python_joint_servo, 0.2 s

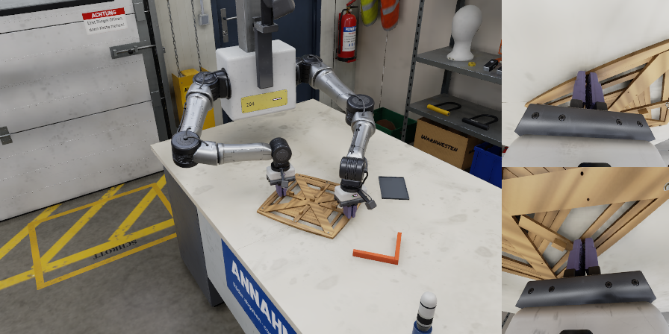R joints 74 31 -92 109 -106 86 -96, 455 -85 27, 0 0 -100, -7 -100 0, 5. L joints 80 9 -95 49 87 -79 37, 671 75 28, 0 0 -100, -7 -100 0, 5. Torso joints 232. Base. Camera 1651 -568 896, -82 26 -51, 33 94 -6
right.servo_j([1.291, 0.533, -1.598, 1.902, -1.854, 1.493, -1.683])
right.gripper.move(0.005)
left.servo_j([1.401, 0.150, -1.651, 0.849, 1.512, -1.385, 0.644])
left.gripper.move(0.005)
torso.move(0.232)
base.move(0.000, 0.000, 0.000)

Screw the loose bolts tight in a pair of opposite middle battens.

right.gripper.move(0.006)
left.gripper.move(0.006)
